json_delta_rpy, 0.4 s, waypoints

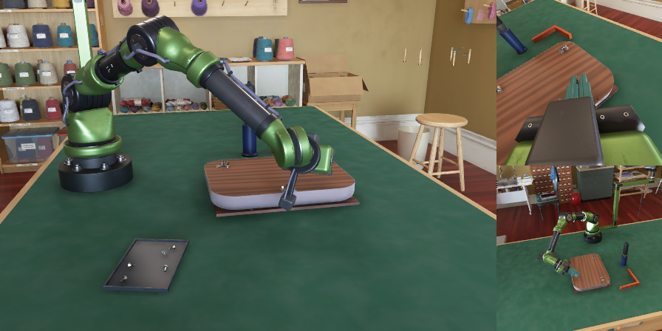R 480 -227 79, 46 78 -43, 86 -51 0, 5. Camera 200 -1078 375, 15 94 -32, 99 -16 -1

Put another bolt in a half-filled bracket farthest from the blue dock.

{"arm": {"position": {"x": -13.5, "y": -1.9, "z": 17.4}, "rotation": {"roll": -14.8, "pitch": 8.4, "yaw": -27.6}, "grip": 0.05}}
